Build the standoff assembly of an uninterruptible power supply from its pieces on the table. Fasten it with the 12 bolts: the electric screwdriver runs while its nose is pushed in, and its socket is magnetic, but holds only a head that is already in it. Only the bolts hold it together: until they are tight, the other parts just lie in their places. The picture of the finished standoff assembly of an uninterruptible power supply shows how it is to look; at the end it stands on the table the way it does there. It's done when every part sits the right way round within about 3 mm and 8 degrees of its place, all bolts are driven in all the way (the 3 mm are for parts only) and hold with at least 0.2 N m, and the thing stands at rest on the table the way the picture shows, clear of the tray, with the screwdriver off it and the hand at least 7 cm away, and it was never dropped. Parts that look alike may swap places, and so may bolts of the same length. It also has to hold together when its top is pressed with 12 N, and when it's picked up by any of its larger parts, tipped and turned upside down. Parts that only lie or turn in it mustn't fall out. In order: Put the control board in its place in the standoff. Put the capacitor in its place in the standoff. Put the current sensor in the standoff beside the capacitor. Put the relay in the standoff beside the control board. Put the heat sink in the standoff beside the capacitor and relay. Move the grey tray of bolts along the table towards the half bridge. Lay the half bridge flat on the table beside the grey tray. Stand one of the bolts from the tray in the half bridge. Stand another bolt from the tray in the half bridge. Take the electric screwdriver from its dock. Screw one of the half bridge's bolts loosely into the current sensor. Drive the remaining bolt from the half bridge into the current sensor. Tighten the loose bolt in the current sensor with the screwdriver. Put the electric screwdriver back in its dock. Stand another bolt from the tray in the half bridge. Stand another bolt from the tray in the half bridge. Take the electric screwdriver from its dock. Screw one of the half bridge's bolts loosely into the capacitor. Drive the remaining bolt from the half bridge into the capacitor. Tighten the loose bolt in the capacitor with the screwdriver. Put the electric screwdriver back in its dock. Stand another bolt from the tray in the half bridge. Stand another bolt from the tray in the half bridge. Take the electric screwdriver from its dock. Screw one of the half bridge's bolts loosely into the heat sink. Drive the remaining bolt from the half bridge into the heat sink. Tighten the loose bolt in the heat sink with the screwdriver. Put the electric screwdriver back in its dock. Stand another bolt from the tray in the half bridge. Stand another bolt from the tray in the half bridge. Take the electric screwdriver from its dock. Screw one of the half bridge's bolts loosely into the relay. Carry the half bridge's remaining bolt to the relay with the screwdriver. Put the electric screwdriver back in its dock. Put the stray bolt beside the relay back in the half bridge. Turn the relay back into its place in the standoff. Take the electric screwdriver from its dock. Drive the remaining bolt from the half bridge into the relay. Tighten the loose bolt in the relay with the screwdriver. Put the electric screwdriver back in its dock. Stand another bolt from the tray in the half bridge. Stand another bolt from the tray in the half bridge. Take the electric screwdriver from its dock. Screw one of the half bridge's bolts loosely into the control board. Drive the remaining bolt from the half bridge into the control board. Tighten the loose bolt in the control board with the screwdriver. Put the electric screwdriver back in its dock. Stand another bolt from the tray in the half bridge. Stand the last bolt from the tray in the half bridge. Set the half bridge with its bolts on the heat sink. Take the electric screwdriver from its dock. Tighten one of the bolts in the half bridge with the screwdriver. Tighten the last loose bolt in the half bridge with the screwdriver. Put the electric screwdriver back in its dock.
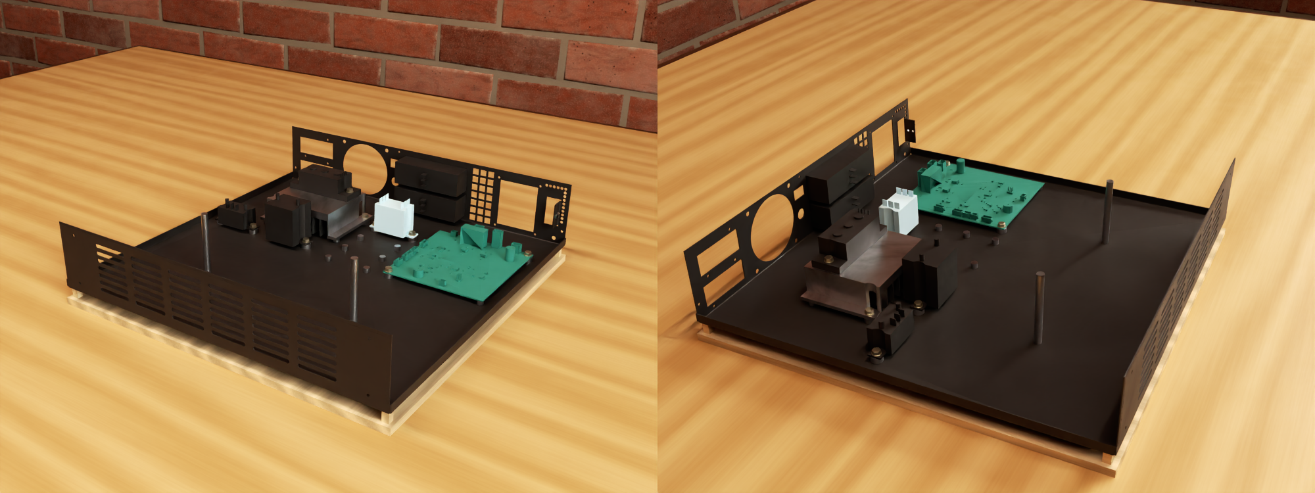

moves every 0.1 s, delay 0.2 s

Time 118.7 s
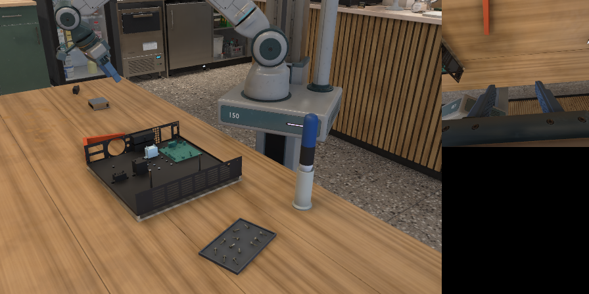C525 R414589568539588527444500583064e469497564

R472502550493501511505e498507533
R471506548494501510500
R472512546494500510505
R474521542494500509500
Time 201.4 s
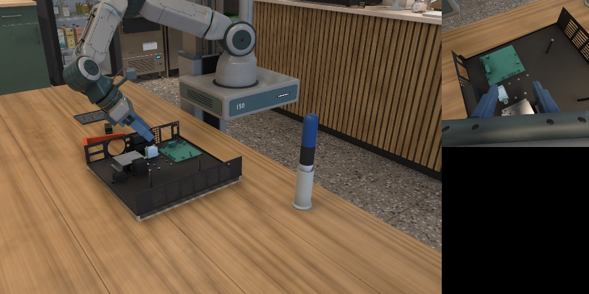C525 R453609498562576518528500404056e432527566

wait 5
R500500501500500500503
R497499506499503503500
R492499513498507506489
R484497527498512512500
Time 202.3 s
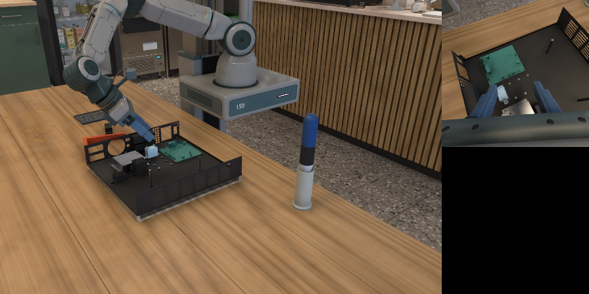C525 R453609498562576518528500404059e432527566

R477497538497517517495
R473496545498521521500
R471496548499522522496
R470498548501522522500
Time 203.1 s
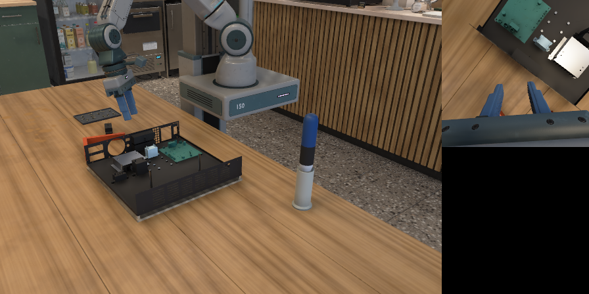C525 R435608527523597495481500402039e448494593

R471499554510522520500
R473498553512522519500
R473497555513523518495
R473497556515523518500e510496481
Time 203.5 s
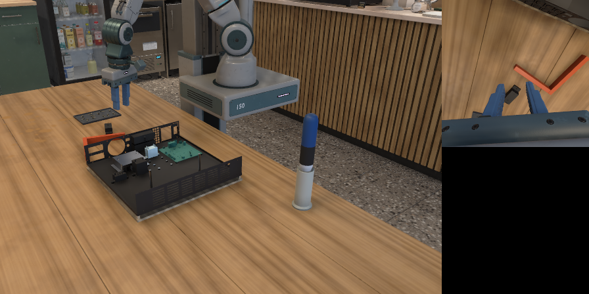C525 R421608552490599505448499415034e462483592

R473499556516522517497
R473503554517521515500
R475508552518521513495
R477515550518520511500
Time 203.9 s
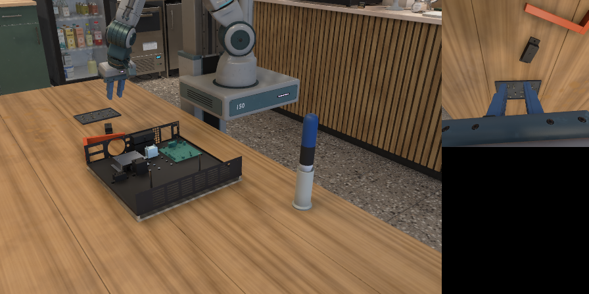C525 R412607572474593526426499432026e467480585

R480522549518520510495e462533480
R481527548519519509500
R482531546518518507500
R486531537515514505500
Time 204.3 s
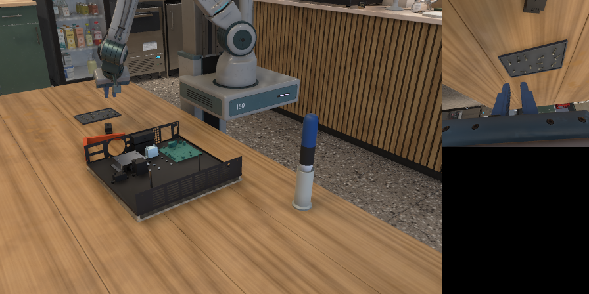C525 R403613592473579554410499456016e457489578

R490528527512511503500
R495522514e480530495
R498516505503502501503
R500508501
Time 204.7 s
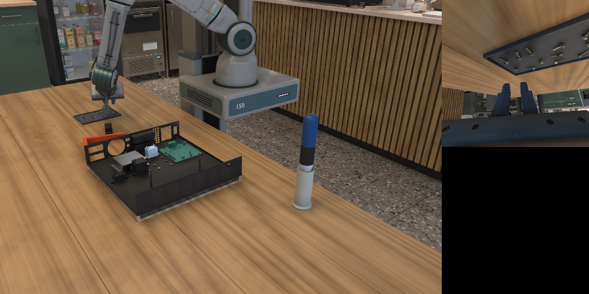C525 R397624608481564574403499476016e442506571

R500503500500500500500
R499500499500500500494
hold
hold
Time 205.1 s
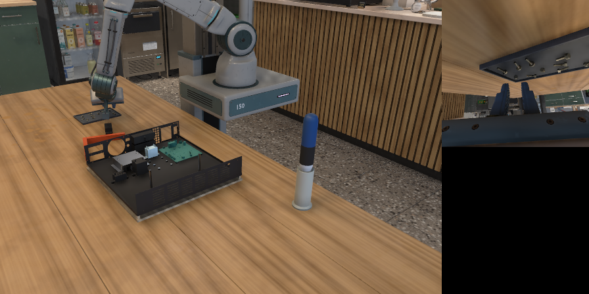C525 R396629610482562576402499478019e439511571

hold
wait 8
R500500500500500500503
R500501501
R499503501500501500494
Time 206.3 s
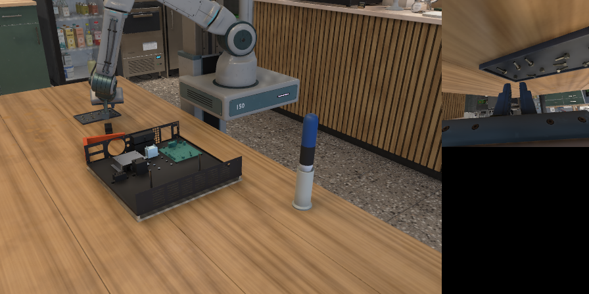C525 R396629610482562576402499478013e439511571

R499506501500502500500
R499508501500502499500
R499507501
R499506501500501500500
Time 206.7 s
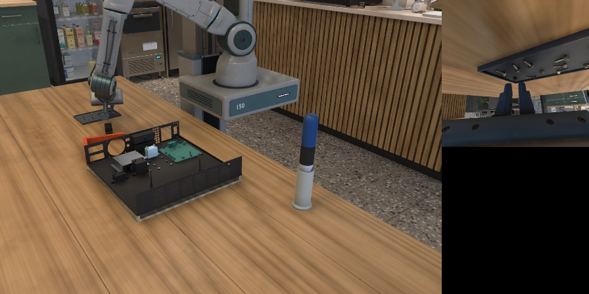C525 R396630610483562577402499480010e438512571

R500504500
R500503500
hold
hold
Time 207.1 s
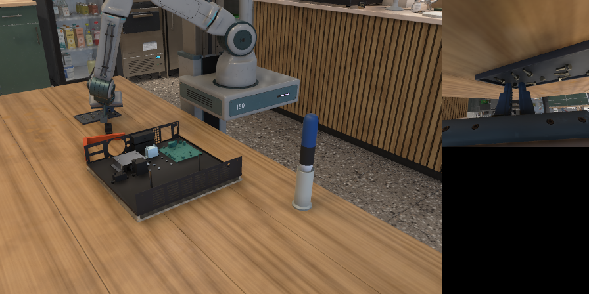C525 R395632610485562577402499481010e437514571

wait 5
R500501500
R500500500
R500499500
hold
hold
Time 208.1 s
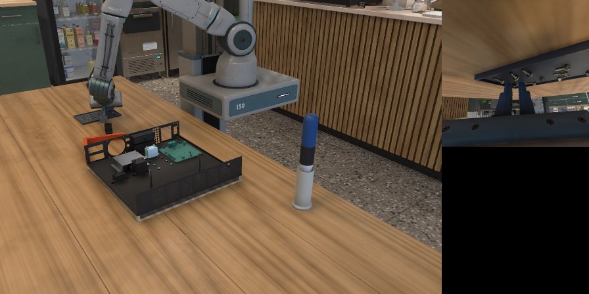C525 R395632610485562577402499481010e437514570

R500500500500500500490
hold
hold
hold
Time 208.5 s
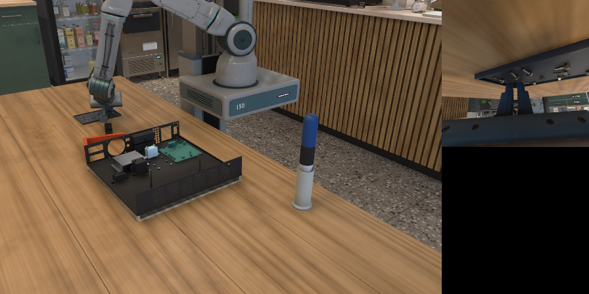C525 R395632610485562577402499481006e437514571

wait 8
Re502500493
R501500500e507502477
Re512504464
Re514507460
Re514510461
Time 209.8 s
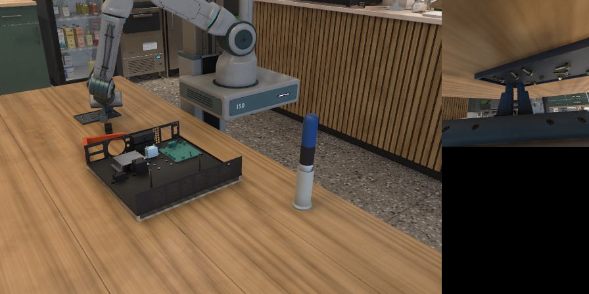C525 R395632610485562577402499481006e438514567

Re514512463
R500500500500500500500e514514464
Re514515467
Re514517469
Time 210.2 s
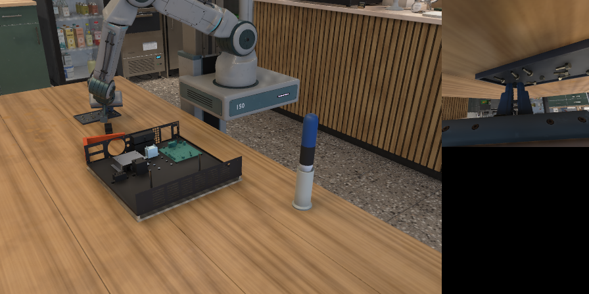C525 R395632610485562577402499481006e444518551

Re514518472
Re513518474
Re512518476
Re511518478
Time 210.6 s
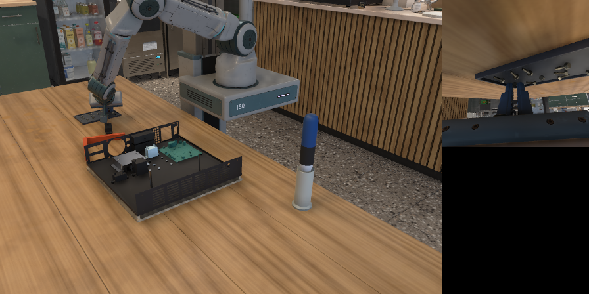C525 R395632610485562577402499481006e450525539

Re511518480
Re511518482
R500500500e511519484
Re510519485
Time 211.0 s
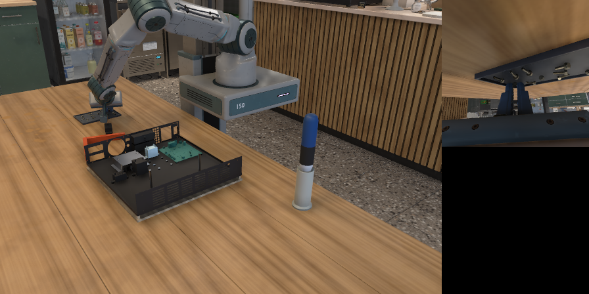C525 R395632610484562577402499481006e454532530

R500499500e510518486
R500494500
R501489499499500500500
R501485495494500499500
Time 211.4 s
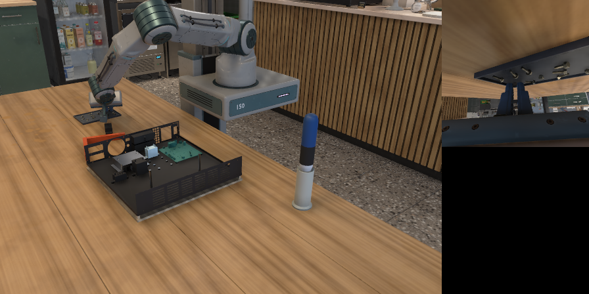C525 R395632610484562577402499481006e458539524

R503487488487499497500
R504492481478498495500
R506498476472498494500
R506501472469498494500e486434570
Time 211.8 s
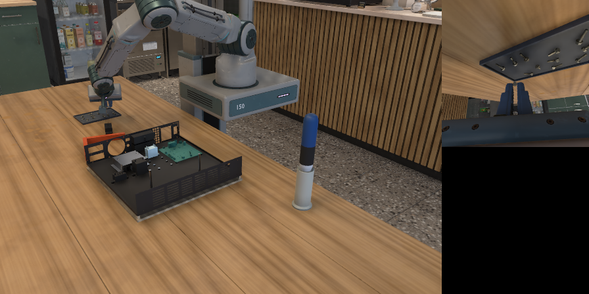C525 R396627608485568571402499480006e459529527

R506501470468498493500
R506500470468498493500
R506498470467498493500
R506497469467498492500
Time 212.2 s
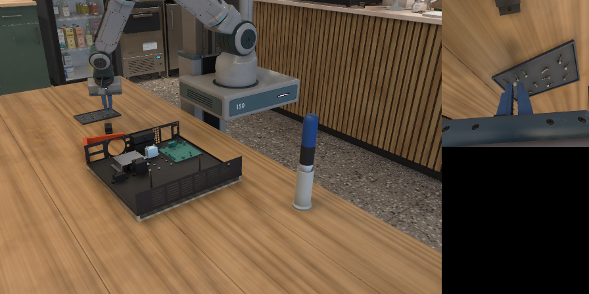C525 R398627596491594533403499477006e454503553

R506496469468497492500
R506496469468497492500e490500568
R507495469468498492500
R506498473471499492500
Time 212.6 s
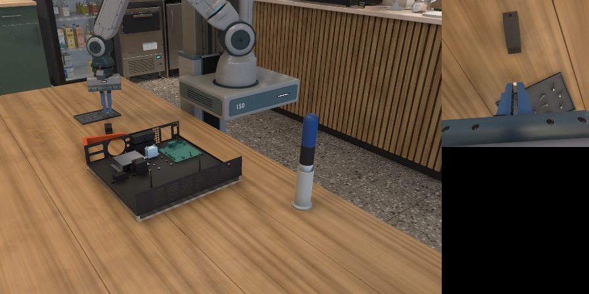C525 R401625584501600491403499474006e450494585

R504501478476499494500
R502507486485499496500
R501511493
R501509498
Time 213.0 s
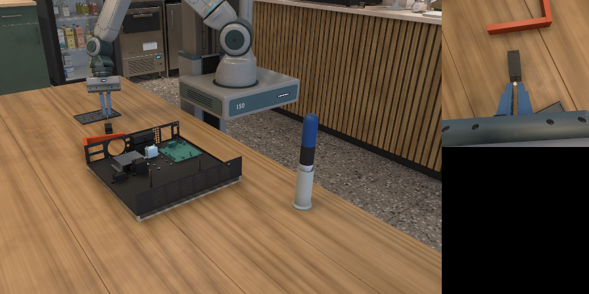C525 R403625575510591459404498473006e445498606

hold
hold
hold
hold
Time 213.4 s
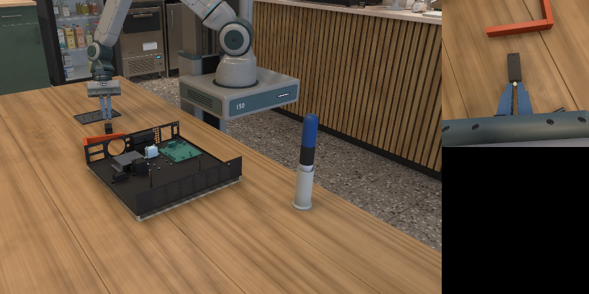C525 R403628573512588454404498472006e443501609

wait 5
R500503499499500501500
R500507498499501502500
R500509499499501502500
R500507499500501502500
R500505499
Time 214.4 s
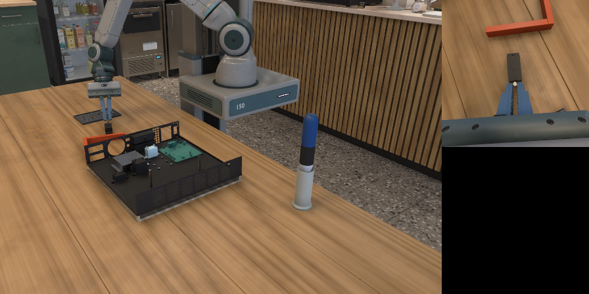C525 R403629573511588453404497473006e442502610

R500504499500501501500
R499503500
R499503501
hold
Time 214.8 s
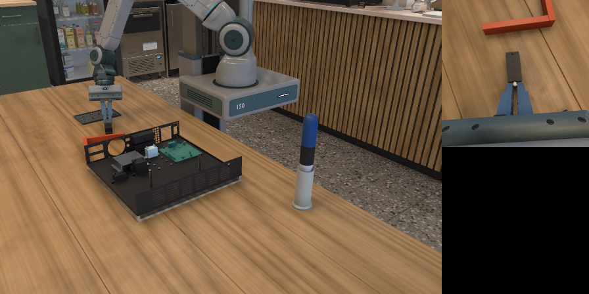C525 R403632572508588453404495474006e441504611

hold
R500500499
hold
hold
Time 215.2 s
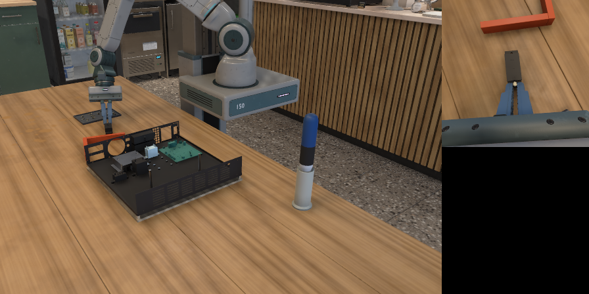C525 R403632573508588453404495474006e441504611

hold
R500501501
R500502501
hold
R500501500
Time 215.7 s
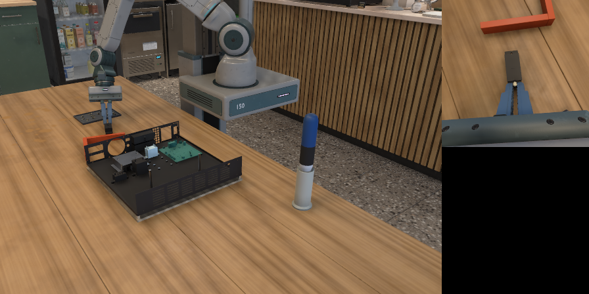C525 R403632572508588453404495474006e441504611

R500501500
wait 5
R500501500500500500514
R500501500500500500506
hold
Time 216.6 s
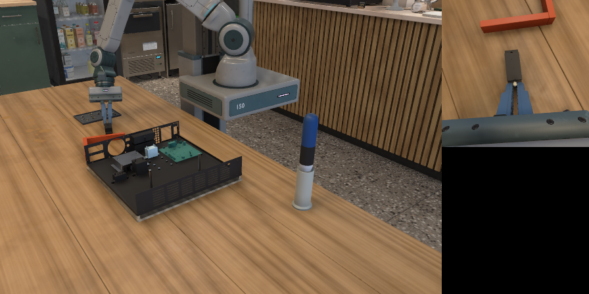C525 R403633573508588453404495474006e441505611

hold
R500498501
R500493503
R499488505502500500500
